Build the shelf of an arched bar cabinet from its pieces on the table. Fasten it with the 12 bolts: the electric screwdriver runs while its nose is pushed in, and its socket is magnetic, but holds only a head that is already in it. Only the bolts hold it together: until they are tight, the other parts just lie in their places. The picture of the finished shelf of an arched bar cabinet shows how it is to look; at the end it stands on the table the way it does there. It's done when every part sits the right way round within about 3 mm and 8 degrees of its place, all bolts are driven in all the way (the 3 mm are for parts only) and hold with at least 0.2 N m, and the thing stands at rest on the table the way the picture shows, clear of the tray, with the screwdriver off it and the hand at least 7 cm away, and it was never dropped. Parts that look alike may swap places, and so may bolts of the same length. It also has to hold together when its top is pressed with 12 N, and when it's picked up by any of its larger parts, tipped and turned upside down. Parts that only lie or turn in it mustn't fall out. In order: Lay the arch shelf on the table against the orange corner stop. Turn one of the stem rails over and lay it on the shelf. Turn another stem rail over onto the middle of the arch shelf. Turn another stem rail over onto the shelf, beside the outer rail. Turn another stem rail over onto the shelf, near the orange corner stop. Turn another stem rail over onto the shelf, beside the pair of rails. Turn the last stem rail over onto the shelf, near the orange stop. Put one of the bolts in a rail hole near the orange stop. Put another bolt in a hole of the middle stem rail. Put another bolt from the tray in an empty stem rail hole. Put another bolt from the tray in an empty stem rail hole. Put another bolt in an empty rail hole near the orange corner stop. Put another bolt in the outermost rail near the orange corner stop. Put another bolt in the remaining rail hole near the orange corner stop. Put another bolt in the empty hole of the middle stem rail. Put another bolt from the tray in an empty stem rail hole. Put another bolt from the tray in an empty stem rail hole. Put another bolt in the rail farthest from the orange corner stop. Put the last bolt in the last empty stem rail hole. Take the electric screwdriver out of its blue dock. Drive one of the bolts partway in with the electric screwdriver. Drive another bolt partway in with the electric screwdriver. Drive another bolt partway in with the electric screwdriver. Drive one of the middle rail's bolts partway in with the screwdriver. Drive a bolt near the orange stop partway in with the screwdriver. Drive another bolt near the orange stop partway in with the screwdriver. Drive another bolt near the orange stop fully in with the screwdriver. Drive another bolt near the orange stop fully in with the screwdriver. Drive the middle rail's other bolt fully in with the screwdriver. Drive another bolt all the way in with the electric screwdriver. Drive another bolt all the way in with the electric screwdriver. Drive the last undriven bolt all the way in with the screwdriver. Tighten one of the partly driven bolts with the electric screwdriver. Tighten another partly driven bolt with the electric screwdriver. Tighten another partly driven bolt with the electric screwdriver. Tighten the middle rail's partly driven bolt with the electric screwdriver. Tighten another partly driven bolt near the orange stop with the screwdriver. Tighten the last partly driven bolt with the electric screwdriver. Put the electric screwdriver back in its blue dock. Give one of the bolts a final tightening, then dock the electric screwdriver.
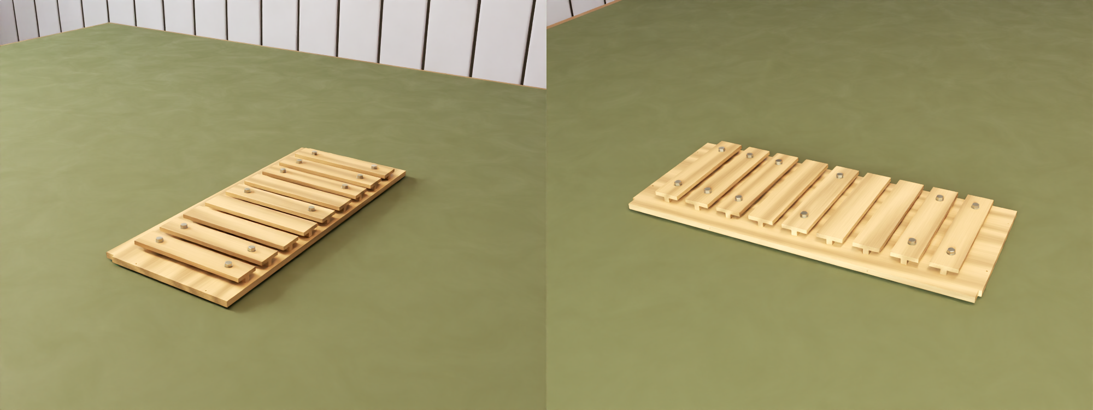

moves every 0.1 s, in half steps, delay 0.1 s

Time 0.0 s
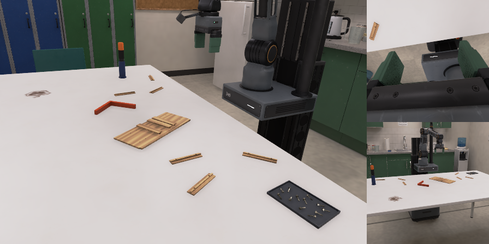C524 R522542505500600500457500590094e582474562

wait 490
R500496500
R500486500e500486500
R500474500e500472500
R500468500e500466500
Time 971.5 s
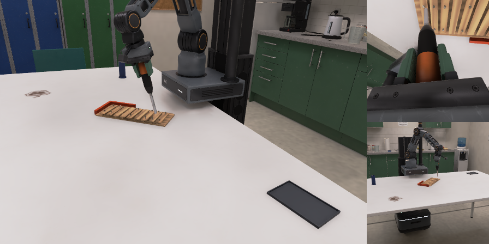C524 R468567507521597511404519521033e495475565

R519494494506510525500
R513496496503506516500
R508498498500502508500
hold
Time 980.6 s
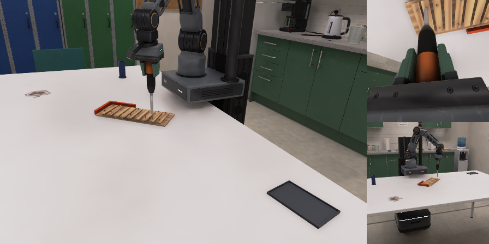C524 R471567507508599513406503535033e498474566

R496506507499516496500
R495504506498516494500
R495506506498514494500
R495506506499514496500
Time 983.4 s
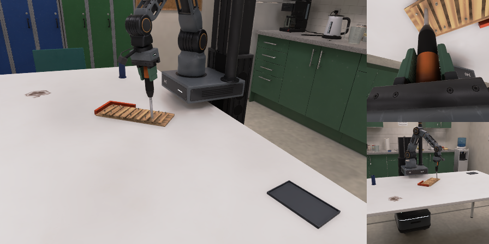C524 R470572509516598509416508553033e496475565

hold
hold
hold
hold
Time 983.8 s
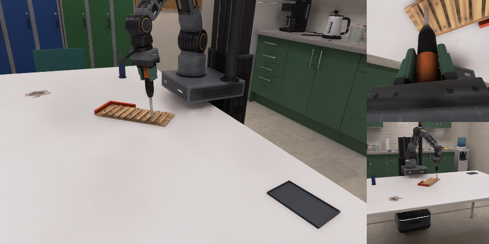C524 R470572509516598509416508553033e496475565

hold
hold
hold
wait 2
R500500500
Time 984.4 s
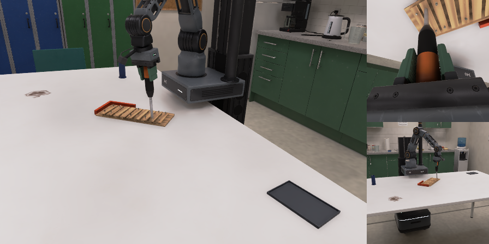C524 R470572509516598509416508553033e496475565

R499498498
R501494498
hold
hold
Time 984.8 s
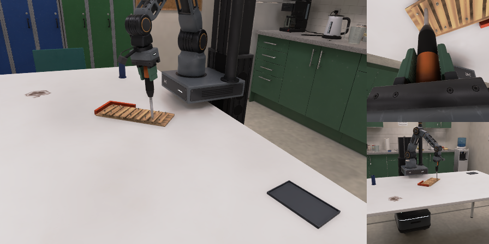C524 R470571509516598509416509553033e496475566

hold
hold
R500500500
hold
R500500500
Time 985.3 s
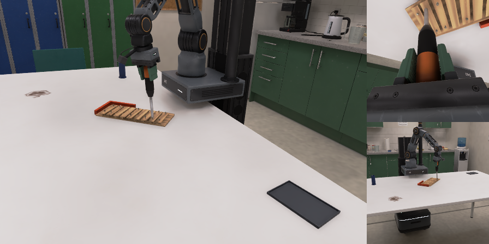C524 R470571509516598509416509553033e496475565

R500500500
hold
R500502500
hold
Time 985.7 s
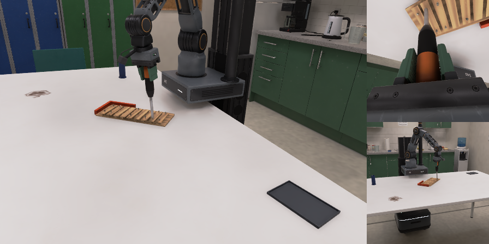C524 R470571508516598509416509553033e496475565

hold
hold
hold
hold
hold
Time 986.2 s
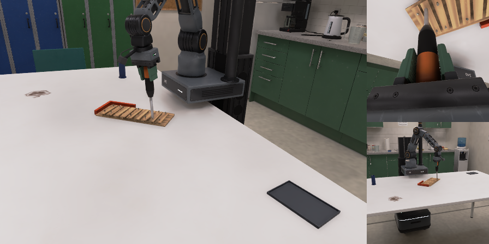C524 R470571508516598509416509553033e495475565

hold
hold
hold
hold
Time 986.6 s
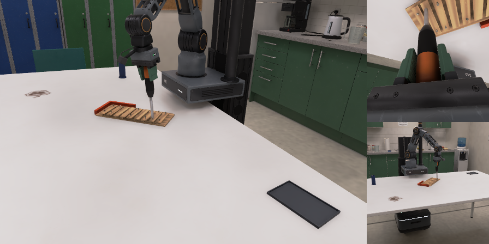C524 R470571508516598509416509553033e496475565

hold
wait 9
R502502499501500502500
R506500498501500504500
R508500498502500506500
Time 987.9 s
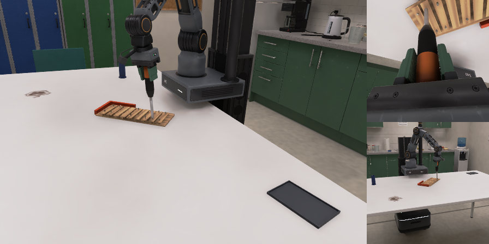C524 R470571508516598509416509553033e496475565

R509500495502500508500
R509500495504500507500
R509500495504500507500
R507500496502500506500
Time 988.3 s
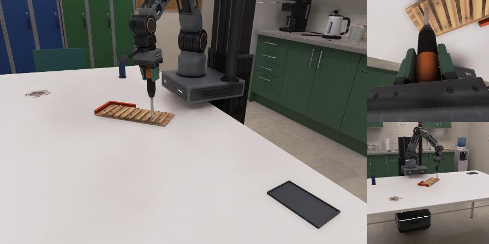C524 R472571507511599512415503553033e498475565

R505500496501500504500
R506502498
hold
hold
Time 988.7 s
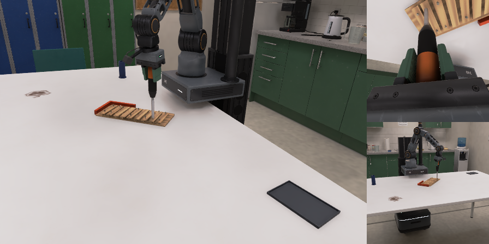C524 R473571507508599513415500553033e498475564

R499502502
hold
R496502501
hold
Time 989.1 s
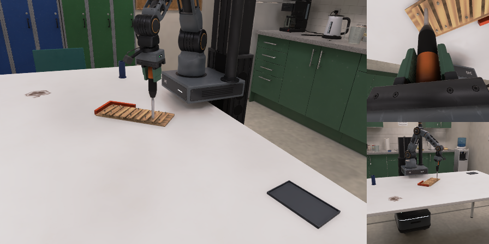C524 R473571507508599513415500553033e498475564

R499502498
hold
R501502498
R502502499
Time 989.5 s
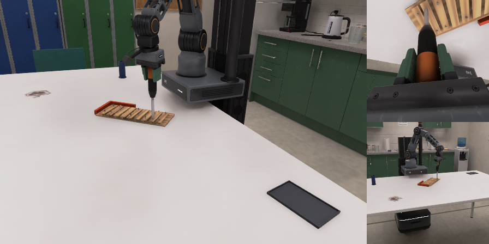C524 R473571507509599513415500553033e498475564

hold
R501502502
hold
hold
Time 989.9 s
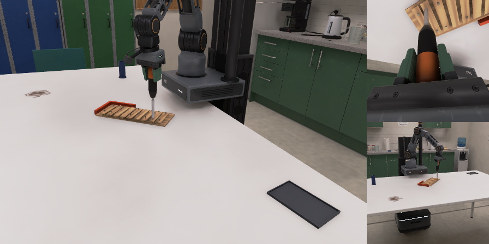C524 R473571507508599513415500553033e498475564

hold
hold
hold
hold
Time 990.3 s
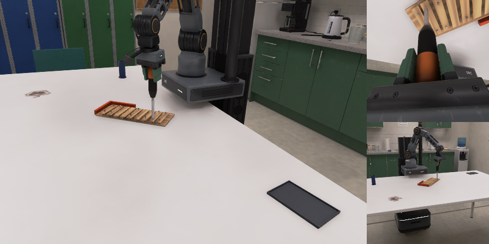C524 R473571507508599513415500553033e498475564

hold
hold
hold
hold
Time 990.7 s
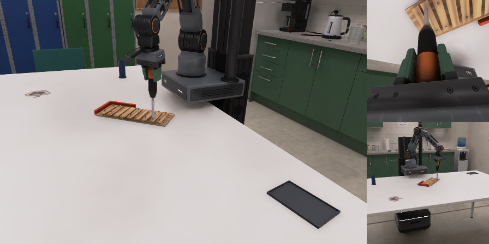C524 R473571507508599513415500553033e498475564

hold
hold
hold
hold
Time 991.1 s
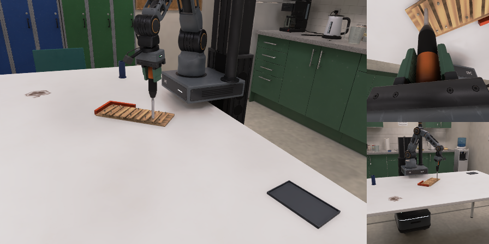C524 R473571507508599513415500553033e498475564

hold
hold
hold
hold
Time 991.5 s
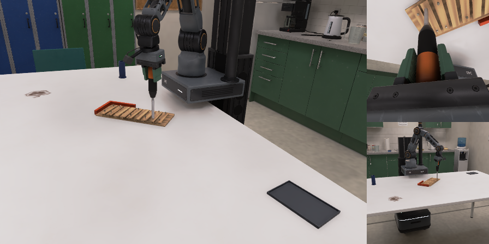C524 R473571507508599513415500553033e498475564

hold
hold
R498500501
R498496501
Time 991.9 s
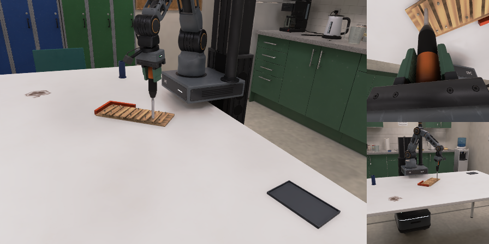C524 R473571507508599513415500553033e498475564

R500490500
R500486500
R500484500
R498482501
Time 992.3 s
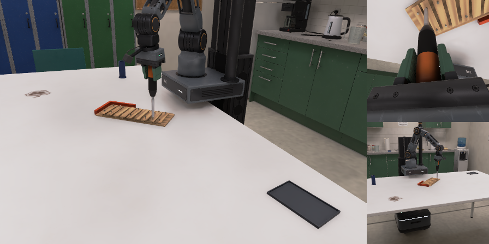C524 R473570507509599513415500553033e499474565

R498482501500494500500
R498482499500486500500
R497488497500476500500
R496494495500468500500
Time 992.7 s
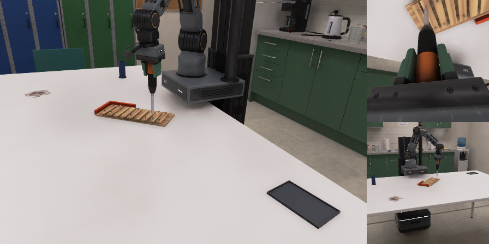C524 R473566507508599513412500547033e499474566

R497498497500470500500
R498498499500478500500
R498498499500488500500
hold
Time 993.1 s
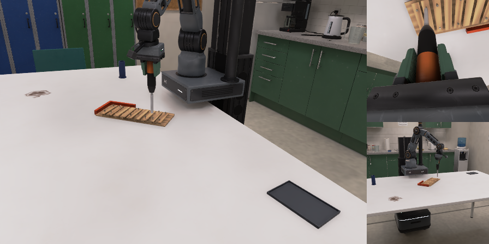C524 R472566506505599515404500529033e499474566

hold
R501498502
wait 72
R501502502
R501506502
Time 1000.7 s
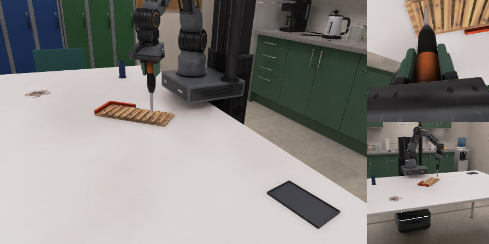C524 R472566506505599515404500528033e499474566

R503508503
R503508503
R504508505500502500500
R504508505
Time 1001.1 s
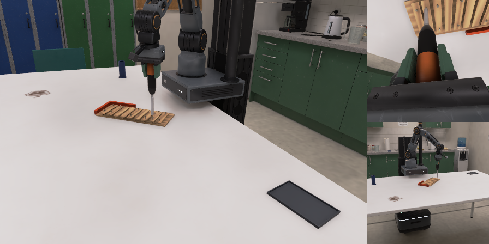C524 R473568507505599515404500529033e499474565

R501508504
R501508502
R500506500
R500502500
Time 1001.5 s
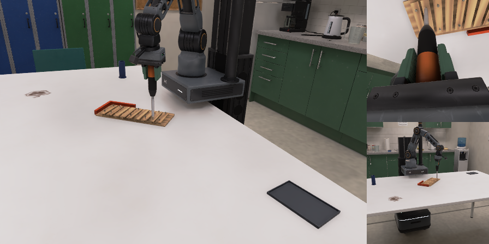C524 R473571507505599515404500529033e499474565

R500500500
R500500500
R500500500
R500500500
